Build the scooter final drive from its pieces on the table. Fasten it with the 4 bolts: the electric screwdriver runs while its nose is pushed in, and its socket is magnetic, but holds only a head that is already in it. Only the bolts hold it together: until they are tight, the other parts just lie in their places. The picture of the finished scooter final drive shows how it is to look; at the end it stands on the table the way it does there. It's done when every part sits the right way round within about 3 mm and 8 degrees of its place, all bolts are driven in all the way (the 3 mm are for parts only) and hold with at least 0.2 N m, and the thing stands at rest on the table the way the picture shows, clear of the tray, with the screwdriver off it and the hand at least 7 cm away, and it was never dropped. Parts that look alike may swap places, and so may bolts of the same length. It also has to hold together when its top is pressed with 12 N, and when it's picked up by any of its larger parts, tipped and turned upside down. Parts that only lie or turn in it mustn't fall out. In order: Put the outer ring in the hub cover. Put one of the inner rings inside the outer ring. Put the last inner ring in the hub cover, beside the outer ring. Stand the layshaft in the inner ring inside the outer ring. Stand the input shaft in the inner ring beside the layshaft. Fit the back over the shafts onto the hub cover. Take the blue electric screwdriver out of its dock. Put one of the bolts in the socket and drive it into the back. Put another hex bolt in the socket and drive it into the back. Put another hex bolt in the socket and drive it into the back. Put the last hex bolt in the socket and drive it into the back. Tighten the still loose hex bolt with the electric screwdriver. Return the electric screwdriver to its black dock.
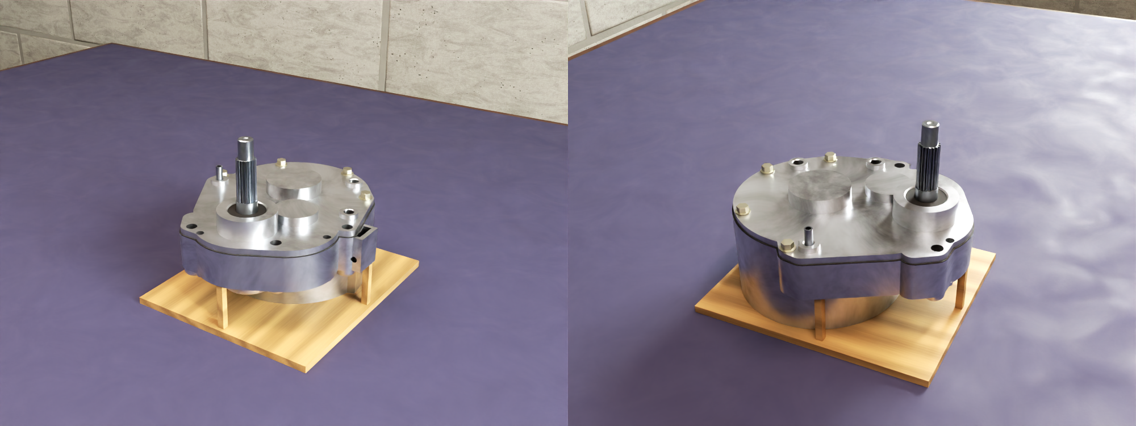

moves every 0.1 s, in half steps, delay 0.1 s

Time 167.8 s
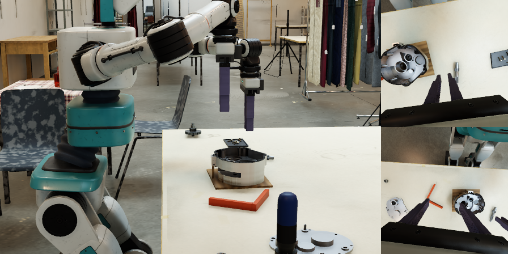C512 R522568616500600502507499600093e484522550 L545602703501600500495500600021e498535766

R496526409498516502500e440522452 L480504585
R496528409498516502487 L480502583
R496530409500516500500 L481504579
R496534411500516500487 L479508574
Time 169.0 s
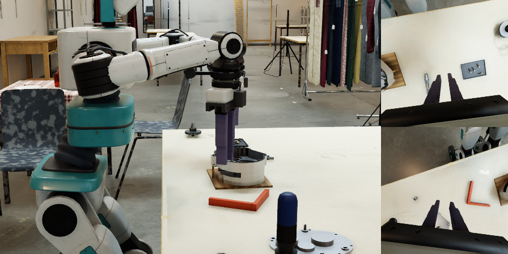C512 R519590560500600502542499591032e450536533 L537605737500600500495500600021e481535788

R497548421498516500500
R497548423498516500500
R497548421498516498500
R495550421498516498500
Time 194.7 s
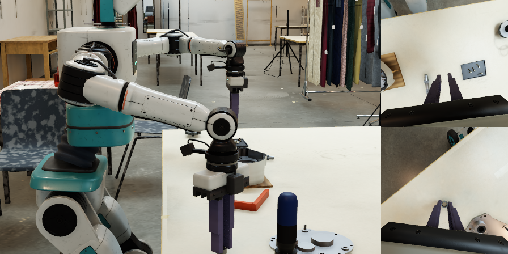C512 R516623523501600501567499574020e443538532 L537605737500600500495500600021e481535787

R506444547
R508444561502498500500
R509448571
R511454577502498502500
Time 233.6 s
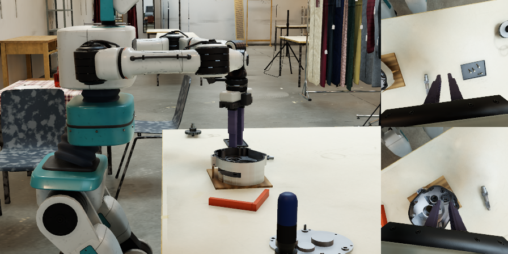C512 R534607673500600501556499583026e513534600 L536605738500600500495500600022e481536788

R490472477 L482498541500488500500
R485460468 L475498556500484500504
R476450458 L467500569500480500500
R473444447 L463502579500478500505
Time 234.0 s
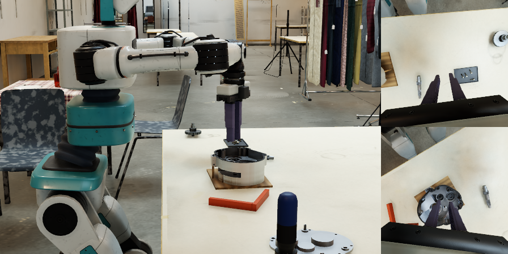C512 R530598666501600501556499583026e511529592 L531605749500600500483500599029e471536795

R471438443 L460502587500478500500
R471436441 L458504588500476502504
R472442439 L458508588500476502500
R472448437 L458510586502476500500
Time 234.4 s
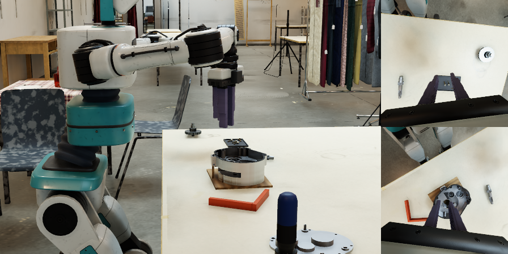C512 R524585653501600502556498583026e506523579 L522606768500600500466500594038e455537803

R470450435 L458510586502476500500
R468450433 L456510586500476500503
R468452433 L456514586500476500500
R466456431e455484444 L456518582502476500500
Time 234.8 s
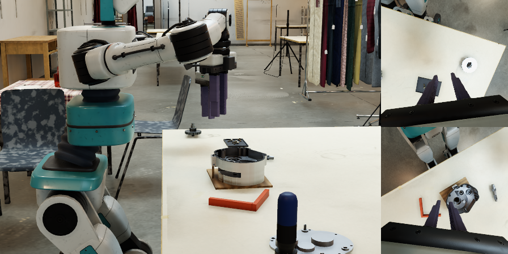C512 R518575640501600502556498583026e500521569 L514608785500600500451501587041e443537806

R462464428 L456520580502476500500
R461470426 L461518573500478500500
R461478424 L468518561500482500500
R466486431 L479516548502486500500
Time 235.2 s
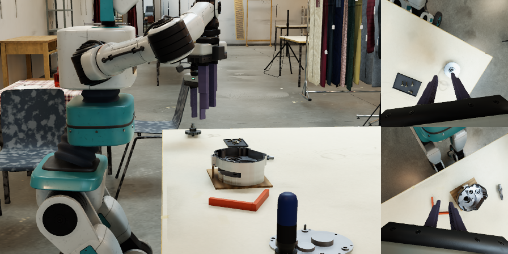C512 R509567623501600502556498583026e486520552 L504613803501600500436501577041e429537807

R475490441 L487510531502490500500
R482494454 L492506517500494500500
R487498471
R492500483
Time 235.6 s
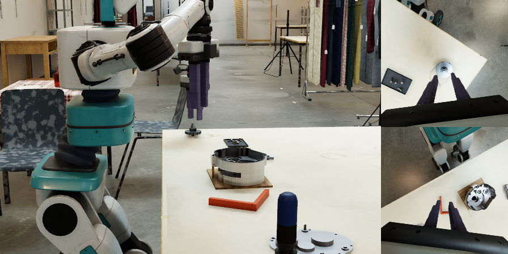C512 R505566613501600502556498583026e478522546 L502614808501600500432501573041e427537807

R495500491
R498500498
hold
hold
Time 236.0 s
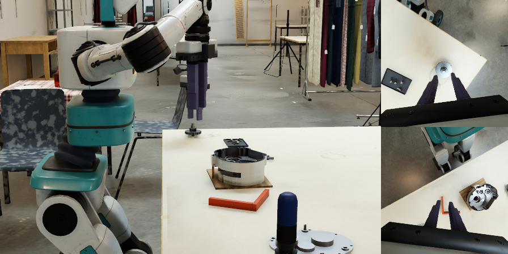C512 R504566611500600501556499583026e477522545 L502614808500600500432500573041e427537807

hold
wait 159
L498504498
L496512496
L493520493
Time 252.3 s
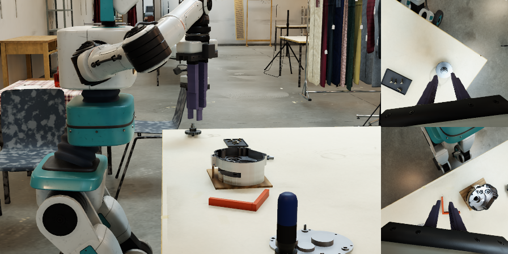C512 R504566611500600501556499583026e477522545 L502615807500600500432500573041e427537807

L491526493
L493530493
L497530494
L498526496
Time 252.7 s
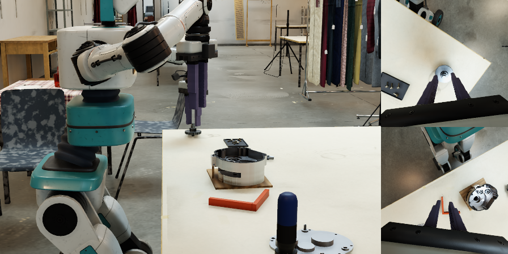C512 R504566611500600501556499583026e477522545 L500621806500600500432500573041e427537807

L500522498
L500516500
L500510502
hold
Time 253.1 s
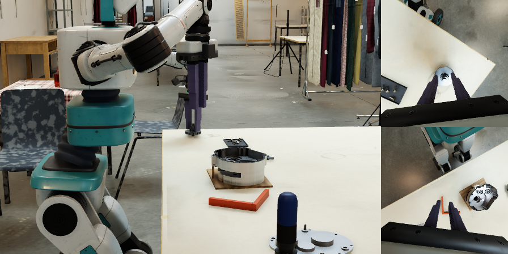C512 R504566611500600501556499583026e477522545 L500625806500600500432500573041e427537807

hold
L500500498500500500490
hold
hold
hold
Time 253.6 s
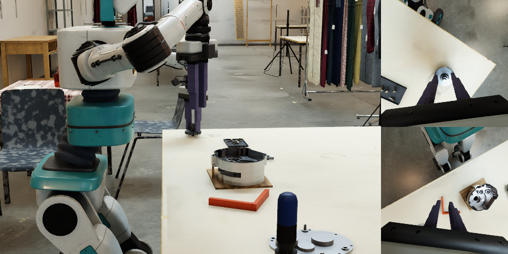C512 R504566611500600501556499583026e477522545 L500626806500600500432500573038e428537807

L500500500500500500496
hold
L502500500500500500490
L502500500500500500490
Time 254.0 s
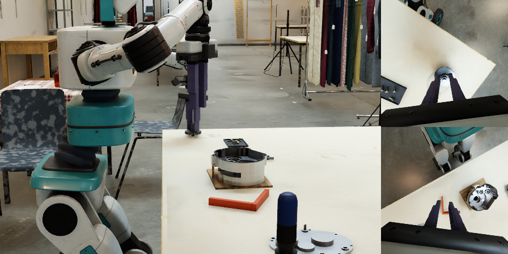C512 R504566611500600501556499583026e477522545 L500626806500600500432500573028e428537807

L502500500500500500490
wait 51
L500500500
hold
hold
hold
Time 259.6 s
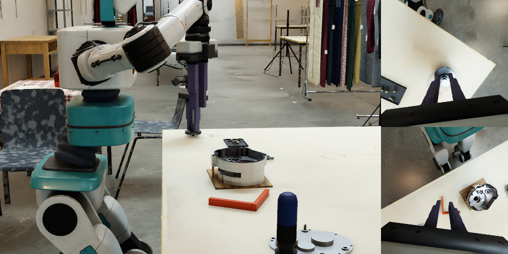C512 R504566611500600501556499583026e477522545 L500626806500600500432500573028e428538807

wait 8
R502500504502498500500 L500496500
R505498511506498499500 L502492500
R508496521512496497500 L502478498498500500500
R511494531518494496500 L501462494494498501500
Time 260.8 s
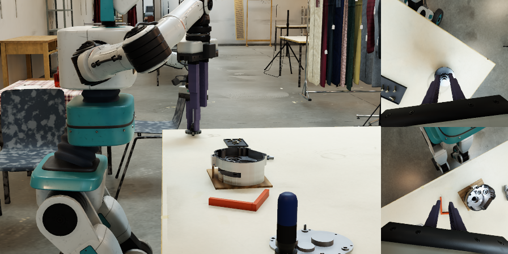C512 R505565613501600504555496584026e477523545 L500625806500600500432500573028e428538807

R514492541525492492500 L503442488488496503500
R516490548529492491500e485506491 L504428482482494504500
R515490554531490491500 L504420474475494506500
R515490556533490491500 L503414464471494505500
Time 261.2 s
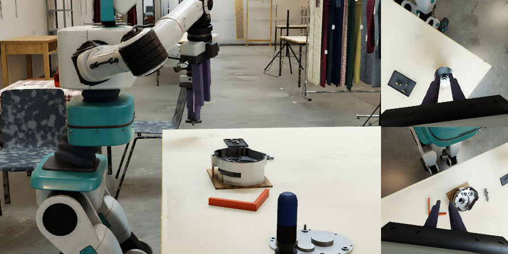C512 R508563624506596526548474584026e474525543 L501609802497599486429508570028e428537807

R515490556533490491500 L508412455469492507500
R515488556533490491500 L511414447469492507500
R517488558533490491500 L514422439467492507500
R519490558533490491500 L514428435467490507500
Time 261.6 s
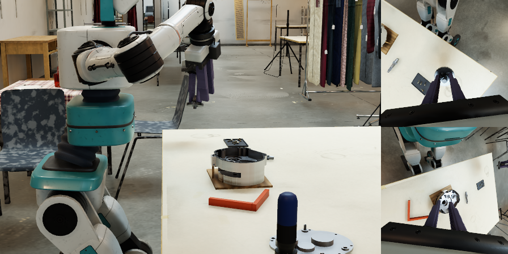C512 R511561635509588547540454579026e473528541 L503592792494594465425519563028e432536807

R519488556533490491500 L516430431467492507500
R519486552533490491500 L519432425467492507500
R517486550533490491500 L519436421467492507500
R515488552533490491500 L518442419467492507500
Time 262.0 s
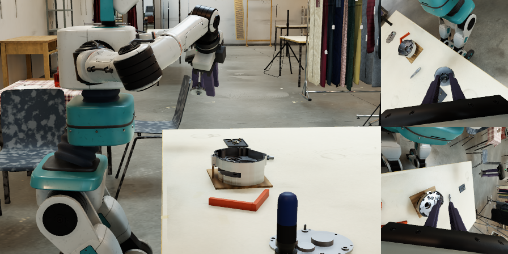C512 R516558648510571570529431566026e472533540 L507576774492580440419530550028e439536807

R517486552533490491500e502516500 L520446415467492507500e514494497
R519486552533490491500 L522450412467490507500
R517486552533490491500 L524456410467490507500
R513486551533490491500 L524462410467492507500
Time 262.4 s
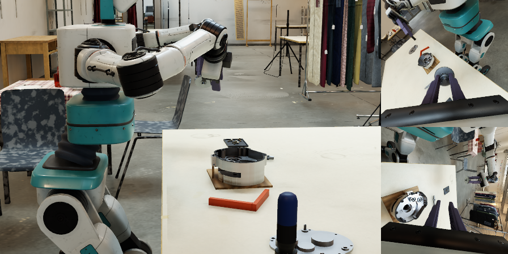C512 R520555660507551586520415549026e474538541 L512565755493563422414536536028e442536806

R513488553533490491500 L526464410467492507500
R515492554533490491500 L527468408465492505500e512502497
R515492552531490491500 L525472404465490505500
R515494550531490491500 L523474402467490507500
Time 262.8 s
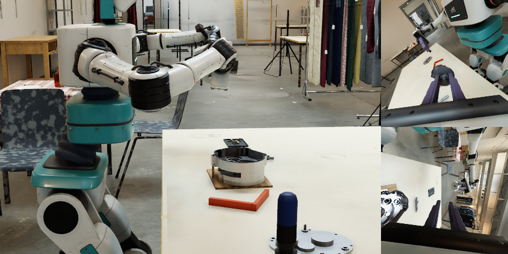C512 R523553670503531595512406531026e478544544 L517558737495544410411539524028e445537806

R516494548531490491500e531562531 L523478404467492507500
R516494546531492491500 L523482408467492507500e523508494
R511496537527494492500e521562534 L522484410467492507500
R505498529521494494500 L522486414469490505500e529506493
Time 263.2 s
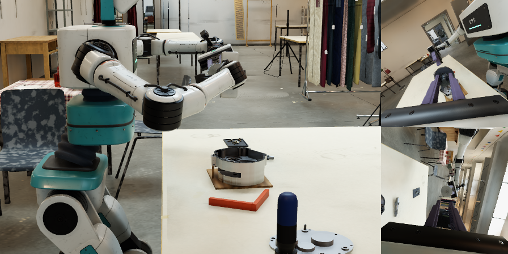C512 R526551681497507600503400507026e485559553 L523552714500517402407537507028e451540804

R504502518514496497500e508554527 L521496424475492506500
R503496512510498499500 L520494440480494502500
L510500457486496501500
L504500474492496501500
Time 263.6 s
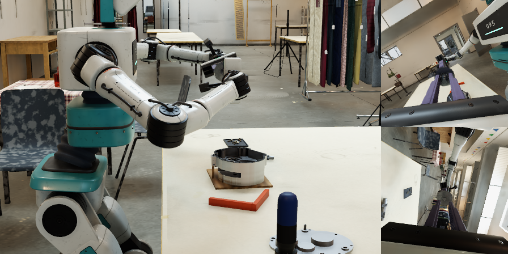C512 R527552684495499600502400499026e486567557 L527552701504503400406534497028e456542802

L501500488496498500500
L500500496
hold
R500500500
hold
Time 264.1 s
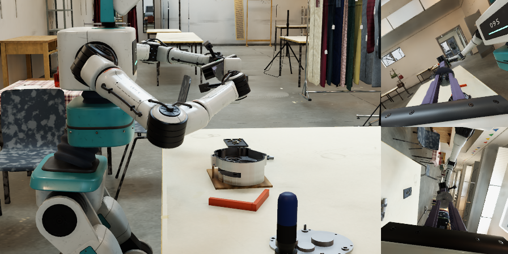C512 R527552684495499600502400499026e486567558 L527552698505500400406534495028e457544802

L500498500498500500500
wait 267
R500500500500500498503
R500500504
R499500510500500500496
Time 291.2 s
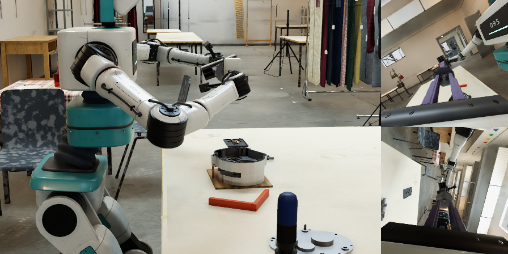C512 R527552684495499600501400499026e486567558 L527552698505500400406534495028e457544802

R498500518
R500500526500500500494
R499500528
R499498528
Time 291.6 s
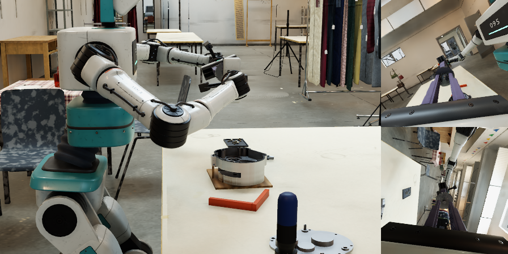C512 R527552688495499600501400499020e488567560 L527552698505500400406534495028e457544802

R500498524500500500500
R501500516
R501500510
R501500506
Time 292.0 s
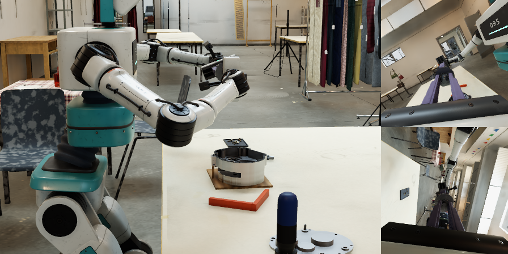C512 R527552693495499600501400499020e491568563 L527552698505500400406534495028e457544802

hold
hold
R498500500500500500503
hold
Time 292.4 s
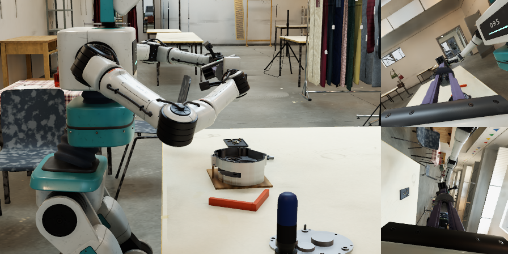C512 R527552694495499600501400499020e491568564 L527552698505500400406534495028e457544802

R500500500
R500500500500500500491
hold
hold
hold
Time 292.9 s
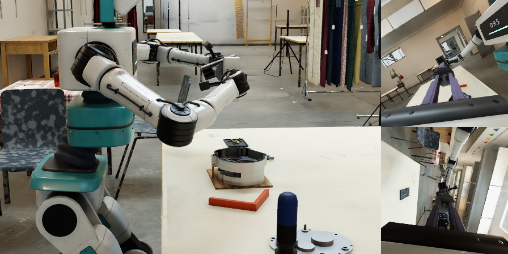C512 R527552694495499600501400499014e491568564 L527552698505500400406534495028e457544802

R500498500500500500496
hold
hold
R500500500500500500494
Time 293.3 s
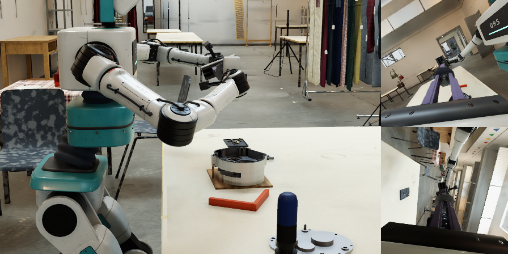C512 R527552694495499600501400499012e492567564 L527552698505500400406534495028e457544802

R500500500500500500494
R500500500500500500494
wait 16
L500500500500500500506
hold
L500500500500500500515
hold
L498500500500500500505
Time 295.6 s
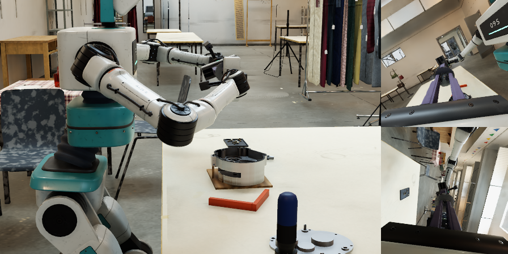C512 R527552694495499600501400499012e492567564 L527552698505500400406534495031e457544802

hold
hold
hold
L500500500500500500507
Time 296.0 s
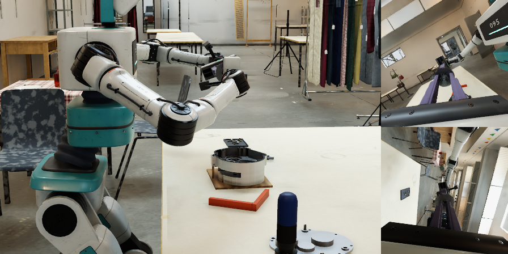C512 R527552694495500600501400500012e492567564 L527552698505500400406534495033e457544802

hold
hold
hold
hold
L499500506
